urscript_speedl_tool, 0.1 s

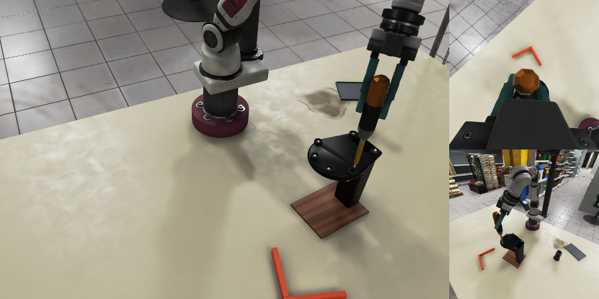R 278 502 633, -21 86 -46, -90 1 44, 30. Camera 871, 2 69 72, 100 -2 0

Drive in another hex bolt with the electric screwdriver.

speedl(in_tool([0.000, 0.000, 0.000, 0.00, 0.00, 0.00]), a=5)
rq_move(255)
